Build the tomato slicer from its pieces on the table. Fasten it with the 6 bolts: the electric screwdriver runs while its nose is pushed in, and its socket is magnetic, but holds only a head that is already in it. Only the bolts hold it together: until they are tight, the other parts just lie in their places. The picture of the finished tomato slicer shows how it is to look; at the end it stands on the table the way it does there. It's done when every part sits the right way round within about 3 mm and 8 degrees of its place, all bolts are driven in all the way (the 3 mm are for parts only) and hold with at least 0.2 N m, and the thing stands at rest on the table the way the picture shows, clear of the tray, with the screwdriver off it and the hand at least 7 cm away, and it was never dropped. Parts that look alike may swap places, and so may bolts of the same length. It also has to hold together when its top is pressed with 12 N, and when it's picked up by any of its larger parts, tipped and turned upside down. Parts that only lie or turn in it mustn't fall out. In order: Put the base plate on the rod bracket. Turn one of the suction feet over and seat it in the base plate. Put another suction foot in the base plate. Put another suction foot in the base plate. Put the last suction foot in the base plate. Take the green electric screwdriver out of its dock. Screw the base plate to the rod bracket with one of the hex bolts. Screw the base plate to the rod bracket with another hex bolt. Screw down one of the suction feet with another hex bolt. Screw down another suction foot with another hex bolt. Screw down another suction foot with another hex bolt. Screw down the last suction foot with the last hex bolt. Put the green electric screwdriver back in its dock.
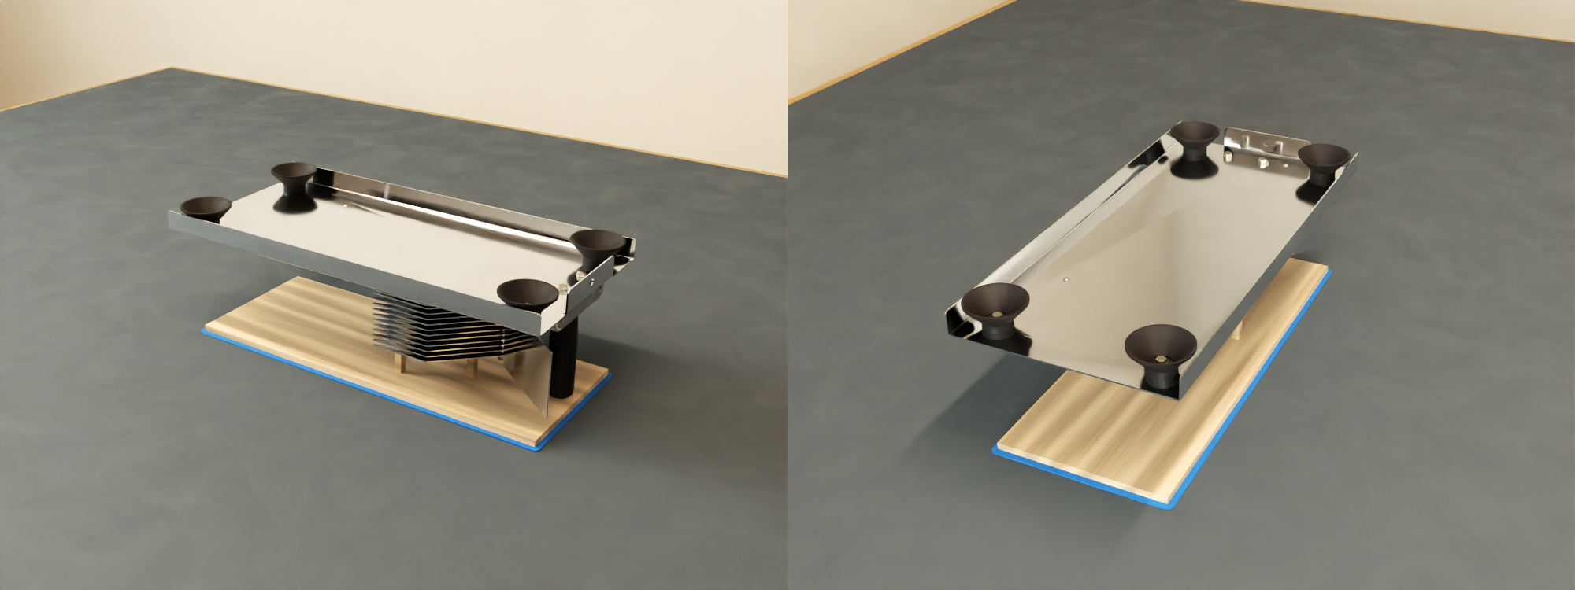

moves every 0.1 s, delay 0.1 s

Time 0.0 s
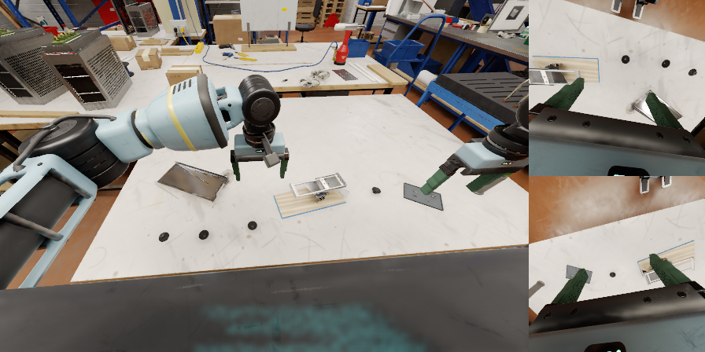C550 R613588312500600500400500492110e647542242 L499594327500600500400500492110e426550301

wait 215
R500501500
R499502500500501501500
R498503501500501502500
R498505502500501503500
R497506502500502503500e500504501
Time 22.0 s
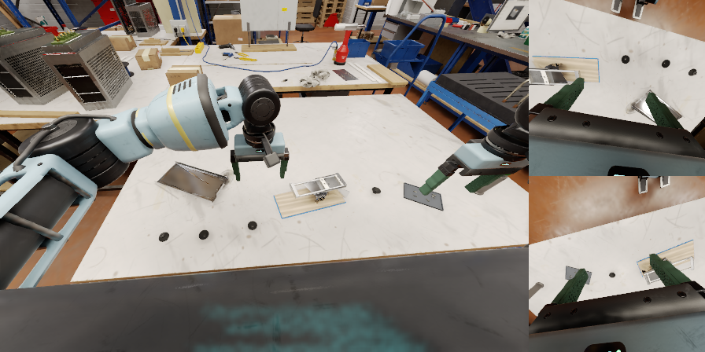C550 R613589312498600500400498493110e647545243 L499594327500600500400500492110e426550301

R496507502499503503500e500505501
R495508503499502504500e499508503
R493510505500502505500
R491509505500503505500e498512504
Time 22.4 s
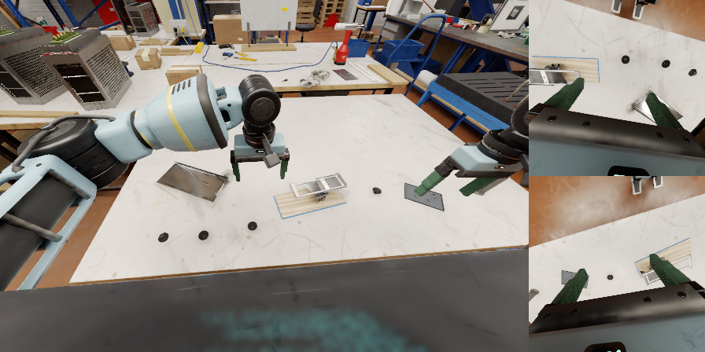C550 R611591312492600499400492497110e647547242 L499593326500600500400500492110e426549301

R489511505499502506500e497514506
R486512507499502506500e497514509
R485513508499502505500e496514511
R482514509498501506500e496513513
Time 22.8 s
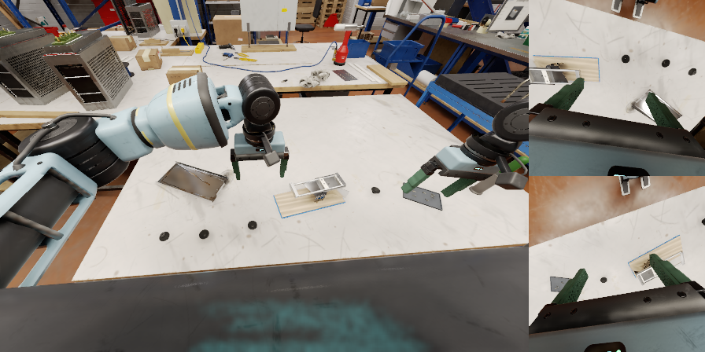C550 R606596316485599499401485500110e646553246 L499594328500600500400500492110e426549302

R481506512500500506500e495509514
R477512511498500505500e494512517
R476508513499500504500e493509518
R475507513499499504500e492507519
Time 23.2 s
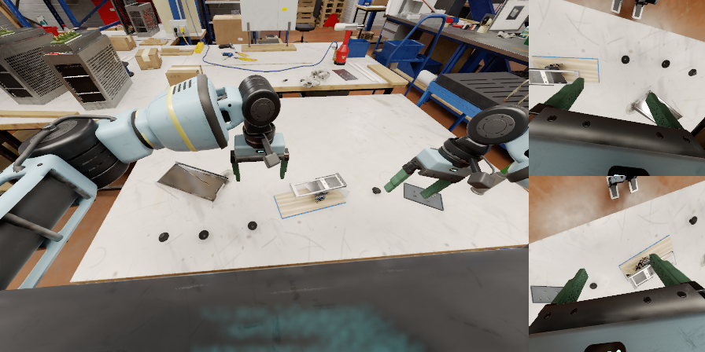C550 R598601320477597496403477501110e643558252 L499594327500600500400500492110e426550301

R474506513499498504500e491505521
R473505513499498503500e490502522
R474503513499498501500e490500523
R475501514500497500500e489496524
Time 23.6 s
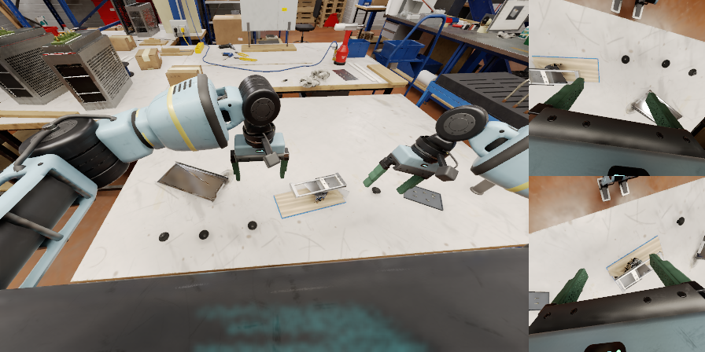C550 R586604326472596494404471500110e639561262 L498594327500600500400500492110e426550302

R475501513500497499500e489494524
R477498513500498498500e488490523
R480499512500498497500e488489522
R483496513501497496500e488487521
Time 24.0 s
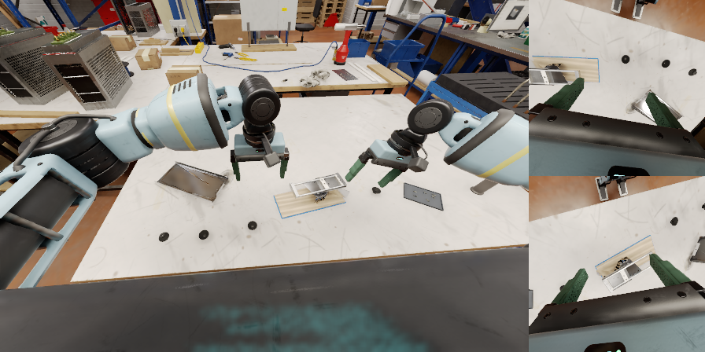C550 R575605332473596492404473496110e634558273 L499594327500600500400500492110e426550302

R485496512501498496500e488485520
R487495511502498495500e489483517
R490494511502499494500e489482516
R493494511502499494500e489481514
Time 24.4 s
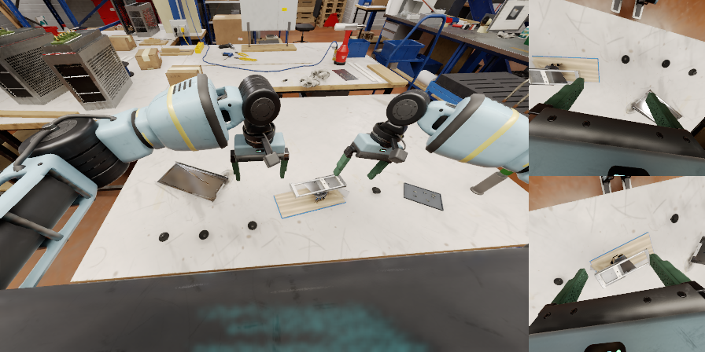C550 R568603337480598493402480492110e629551281 L499594327500600500400500492110e426549301

R495493510502499494500e490481512
R498493510502500494500e491481510
R500494509502501495500e492483508
R500492508502500495500e493484506
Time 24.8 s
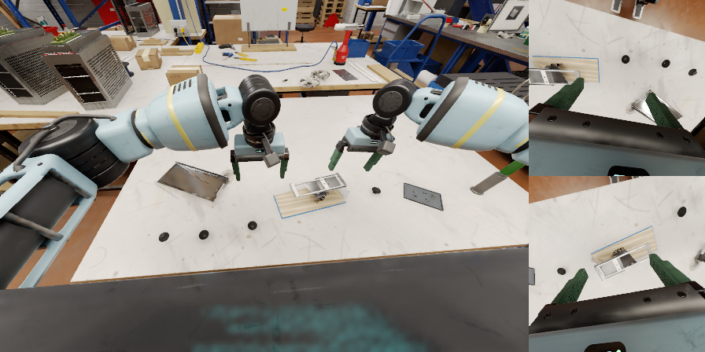C550 R566600342490599495401489491110e624543287 L499594327500600500400500492110e426550301

R501493507502500495500e493485505
R501495506502501496500
R502495506502501497500e495489503
R502497504501500497500
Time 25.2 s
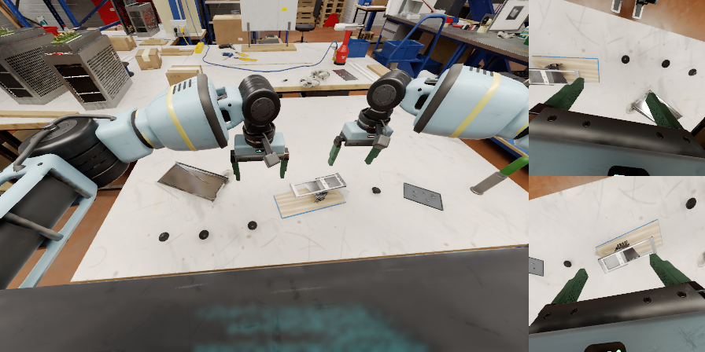C550 R567597345497600499400496492110e622537289 L499594327500600500400500492110e426549302

R501496503501500498500
R501498501
hold
R501500500500500499500
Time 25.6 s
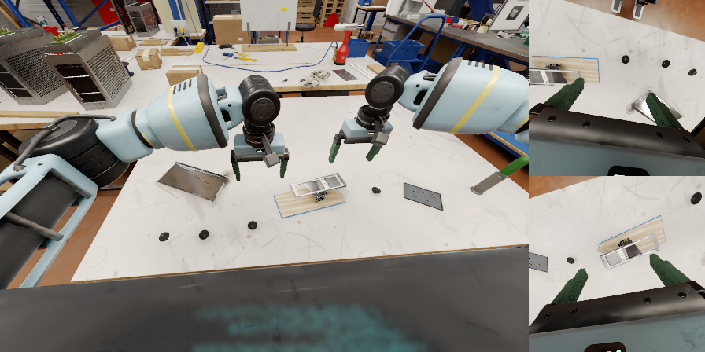C550 R567596346500600500400499492110e620535290 L499594327500600500400500492110e426550302

hold
hold
hold
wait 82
B501503500
